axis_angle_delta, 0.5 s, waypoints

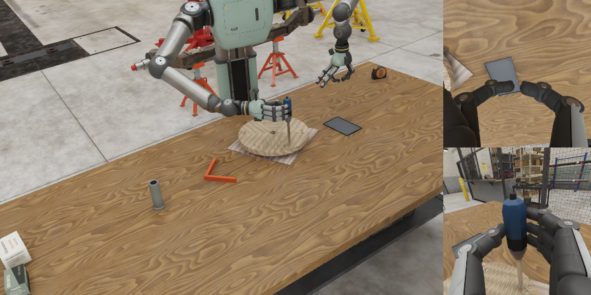R 662 -17 973, 50 87 1, 87 -50 1, 24, tips 0 -23 145, 23 19 147, 0 19 146, -23 19 146. L 465 330 934, 0 0 -100, 0 100 0, 7, tips 0 13 129, 23 -102 129, 0 -11 130, -23 -102 129. Base. Camera 2112 -591 1801, -83 17 -53, 27 96 -11

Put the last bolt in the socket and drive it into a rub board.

right position: 0.1 0.0 -0.1; gripper: 1.0; thumb: 0.0 3.1 -1.4; index: 0.0 -1.7 -0.6; middle: 0.0 -1.9 -0.8; ring: 0.0 -2.0 -0.8
left position: 0.0 0.0 0.0; gripper: 0.7; thumb: 0.0 0.1 0.0; index: 0.0 0.0 0.0; middle: 0.0 0.0 0.0; ring: 0.0 0.0 0.0
base: 0.0 0.0 0.0
